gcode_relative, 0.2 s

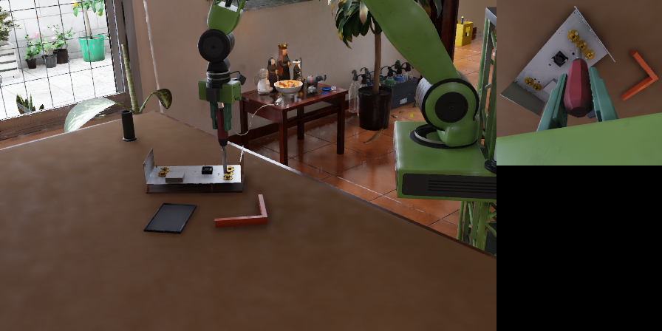R 657 45 167, 0 0 -100, -94 33 0, 28. Base. Camera 256 1571 725, 19 -90 -39, -98 -19 -4

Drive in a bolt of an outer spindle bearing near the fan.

G91 G1 X-1.0 Y0.2 Z10.2 A0.0 B0.0 C0.0 S0.0
